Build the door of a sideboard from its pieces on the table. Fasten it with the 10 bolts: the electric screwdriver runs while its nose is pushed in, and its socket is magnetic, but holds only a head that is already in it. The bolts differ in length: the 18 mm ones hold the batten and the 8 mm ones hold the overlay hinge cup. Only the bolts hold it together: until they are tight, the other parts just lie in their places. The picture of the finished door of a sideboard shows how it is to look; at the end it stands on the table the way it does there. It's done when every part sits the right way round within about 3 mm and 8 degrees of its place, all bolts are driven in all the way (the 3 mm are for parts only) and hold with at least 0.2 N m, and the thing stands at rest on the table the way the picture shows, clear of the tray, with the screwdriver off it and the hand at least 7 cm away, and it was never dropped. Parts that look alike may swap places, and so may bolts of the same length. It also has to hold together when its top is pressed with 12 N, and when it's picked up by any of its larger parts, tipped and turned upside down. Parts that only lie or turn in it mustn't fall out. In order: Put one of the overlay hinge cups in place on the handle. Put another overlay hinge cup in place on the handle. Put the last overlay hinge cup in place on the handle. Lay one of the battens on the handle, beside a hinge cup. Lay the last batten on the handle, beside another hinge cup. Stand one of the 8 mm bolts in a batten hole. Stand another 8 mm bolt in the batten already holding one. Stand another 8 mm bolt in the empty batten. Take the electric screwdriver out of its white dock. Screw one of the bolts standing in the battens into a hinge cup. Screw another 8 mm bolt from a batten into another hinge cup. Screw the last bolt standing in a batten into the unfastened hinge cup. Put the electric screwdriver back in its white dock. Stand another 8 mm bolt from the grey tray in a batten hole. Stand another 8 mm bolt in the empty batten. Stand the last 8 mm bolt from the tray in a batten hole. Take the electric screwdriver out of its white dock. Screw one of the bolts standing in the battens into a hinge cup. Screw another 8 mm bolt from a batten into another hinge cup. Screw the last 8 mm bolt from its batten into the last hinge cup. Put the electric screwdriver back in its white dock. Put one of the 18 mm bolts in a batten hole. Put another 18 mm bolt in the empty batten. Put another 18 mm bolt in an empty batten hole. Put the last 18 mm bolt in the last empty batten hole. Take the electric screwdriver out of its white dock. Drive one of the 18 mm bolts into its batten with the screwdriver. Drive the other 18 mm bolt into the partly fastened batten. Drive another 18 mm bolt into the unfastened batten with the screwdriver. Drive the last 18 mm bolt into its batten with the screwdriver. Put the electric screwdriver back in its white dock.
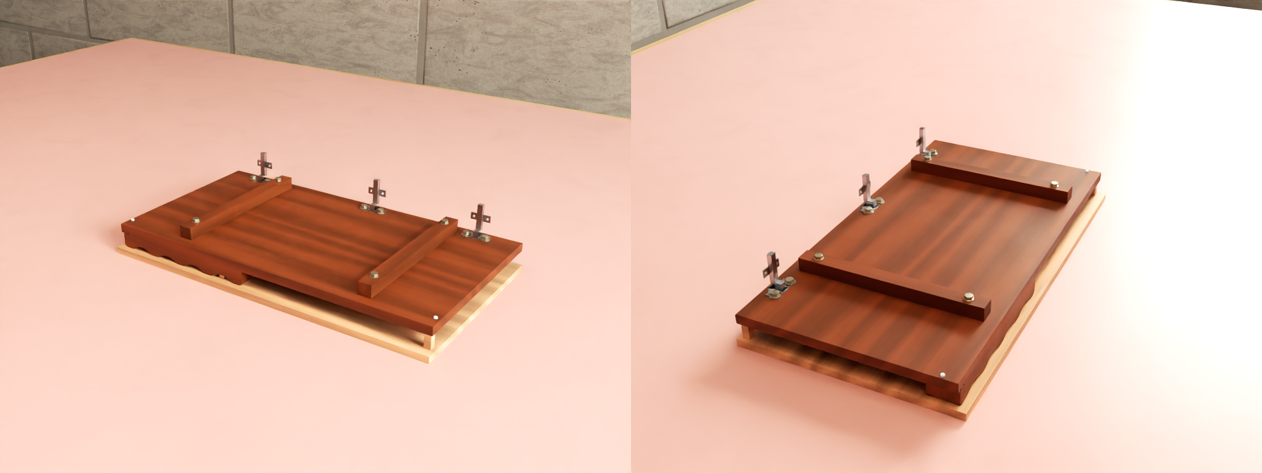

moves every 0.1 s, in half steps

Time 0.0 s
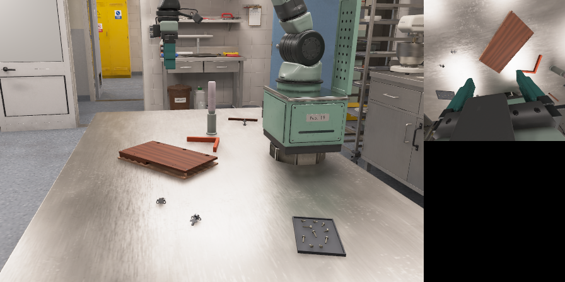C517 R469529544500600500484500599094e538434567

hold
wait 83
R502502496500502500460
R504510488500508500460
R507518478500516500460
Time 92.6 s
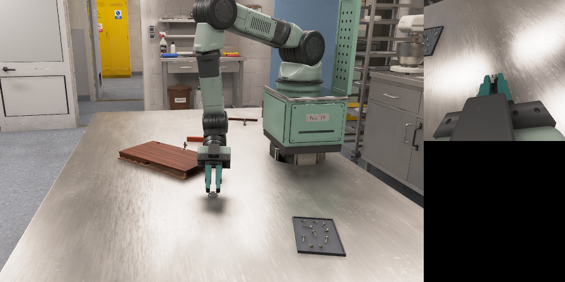C517 R502608490497563422400500504017e503489534

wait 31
R500500500
R500492500
R500482502
R500474500
R500476500
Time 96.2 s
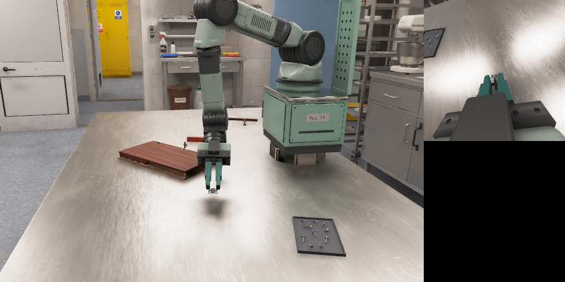C517 R502605490497563422400500504017e504486535

R498484504506504498500
R496494508514510499500
R494502512522514499500
R491504514528518497500
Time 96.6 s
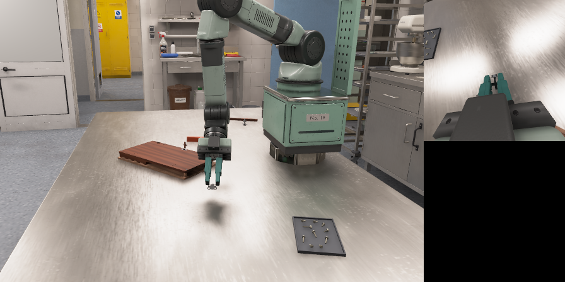C517 R501603492493569428401500510017e507481534

R491504518532520495500
R493504518534520493500
R493504518534520493500
R493502518532522493500
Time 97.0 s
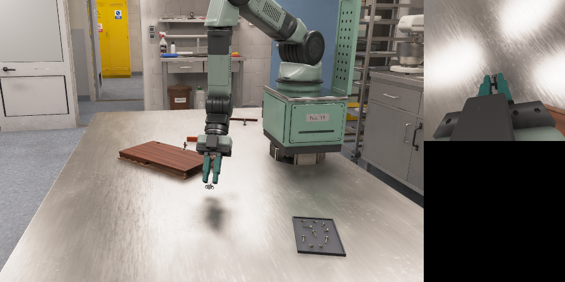C517 R500604495487584448403500524017e515473530

R493502520532522491500
R493502520532522489500
R495504518532520487500
R495502518532520487500
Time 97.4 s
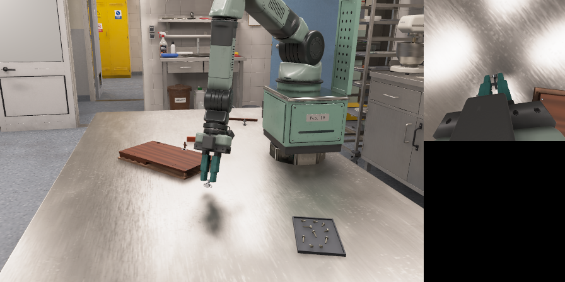C517 R499604499488595470408500539017e518469529

R495502520531522485500
R497502520531522483500
R497502520531522483500
R497500518529520483500
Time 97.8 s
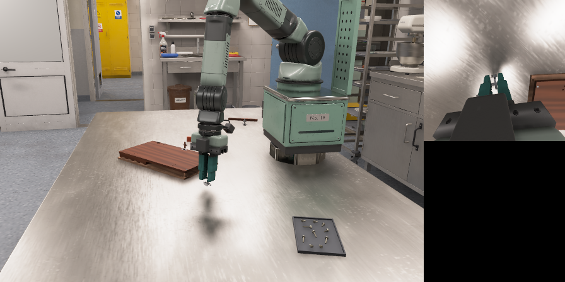C517 R498605503496600493415500553017e515470532

R499500518527520481500
R499500520527520479500
R501502518527522479500
R501500516527522477500
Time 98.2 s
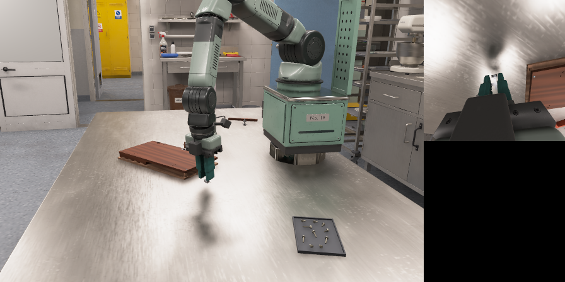C517 R498605507510599511424500564017e510475534

R501500516527522477500
R501500516525520475500
R501500514523520475500
R501498516521522475500
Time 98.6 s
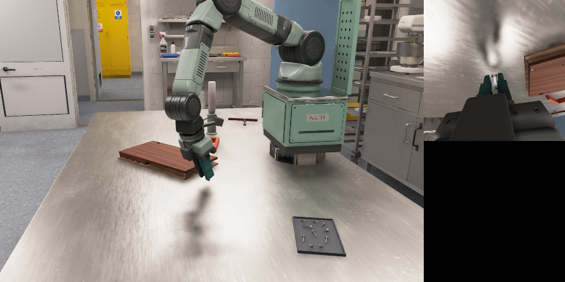C517 R498605510530592526434500575017e505484535

R501498514521522475500
R501498514519520473500
R502498512519518473500
R502500512517518475500
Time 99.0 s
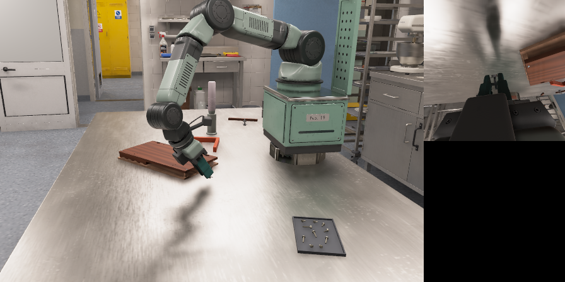C517 R498604513550580532446500584017e501494536

R502502508513516480500
R500504508509512484500
R500510504504506490500
R500516502
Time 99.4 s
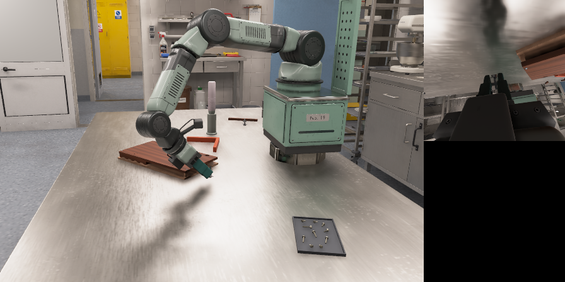C517 R498605514562572532453500589017e498503537

hold
hold
R500500500
hold
hold
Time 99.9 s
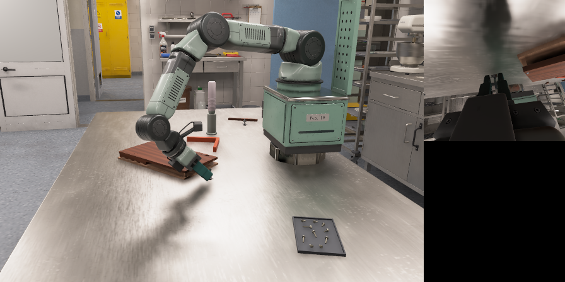C517 R498606514562571533454500589017e498504536

hold
R500502500
R500506500
R500506500
R500506500
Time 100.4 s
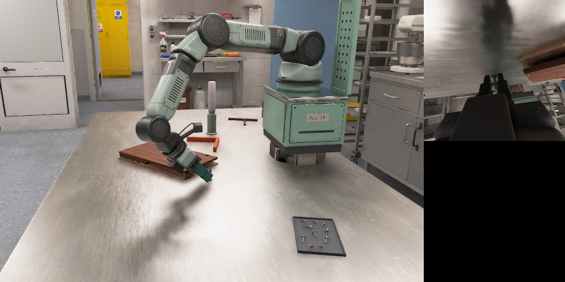C517 R499607514562571533454500589017e498505536

R500504498
R500504500
R500504498
R500500500
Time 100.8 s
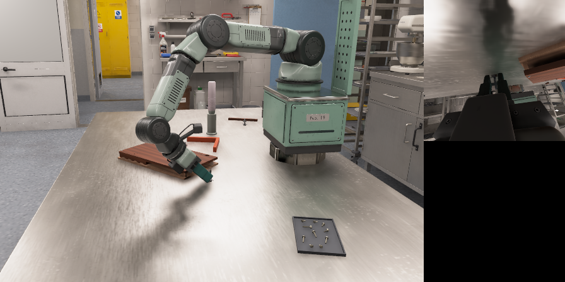C517 R498608514562571533453500589017e498505536

hold
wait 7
R500500500500500500515
R500500500500500500511
hold
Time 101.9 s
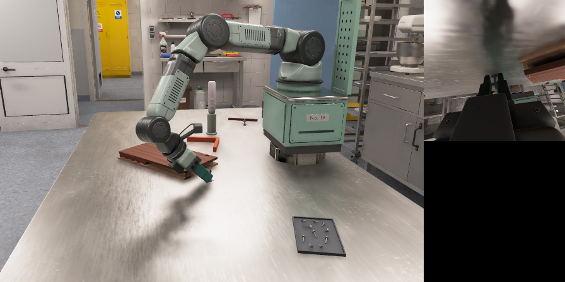C517 R499608514562571533454500589021e498505536

hold
hold
R500492500
R500482500
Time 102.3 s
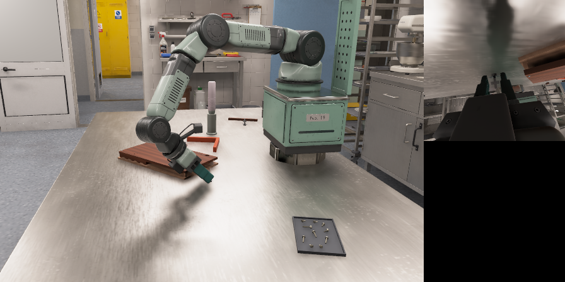C517 R499607514562571533453500589028e498505536

R500476500
R502476500
R502476500
R500474500500500500505
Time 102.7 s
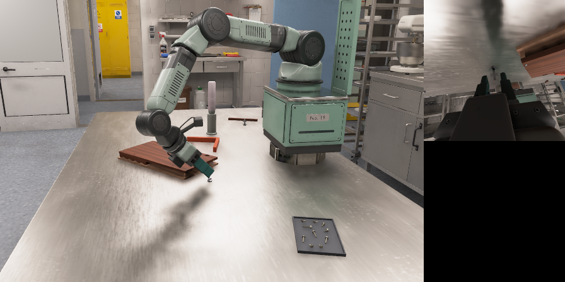C517 R499602514562572532453500589028e499500537

R498472500498500504500
R498472498496500512500
R496476498489500520500
R492482496485500527497
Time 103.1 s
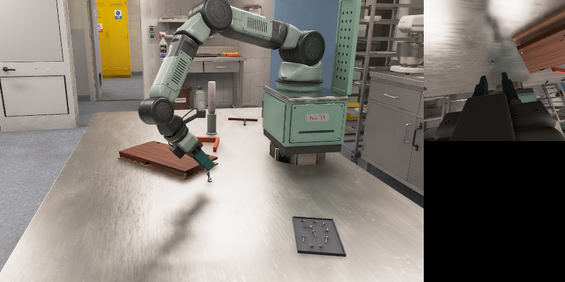C517 R498597514556577530453500588033e500491538

R490488496483502531500
R492492496483500533500
R490496496483500533500
R490498494483500535500
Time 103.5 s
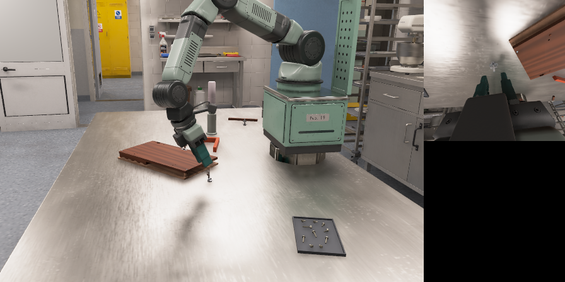C517 R496595513537591519454500589030e505477541

R490498496483500535500
R490498496483500533500
R490496496483500531500
R492498496485500529500
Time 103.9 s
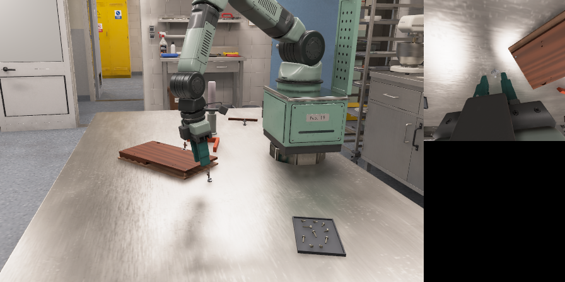C517 R494595512514599508454500589030e511467541

R492498496487500526500
R494500496489500520500
hold
R500500500498500504500
